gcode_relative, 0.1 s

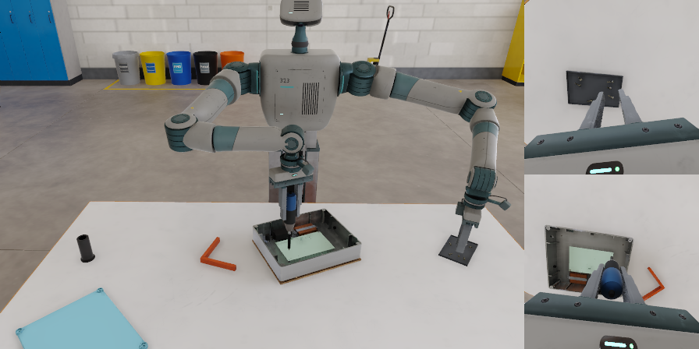R 540 -45 205, 0 0 -100, 40 -92 0, 37. L 500 547 54, 0 -4 -100, 91 -40 1, 34. Base. Camera 1604 -110 896, -89 -2 -46, -2 100 -1

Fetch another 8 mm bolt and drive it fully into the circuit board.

T1 G91 G1 X-0.3 Y0.0 Z-1.8 A0.0 B0.0 C0.0 S0.0
T2 G91 G1 X0.0 Y0.0 Z-3.4 A0.2 B-0.1 C0.0 S33.9
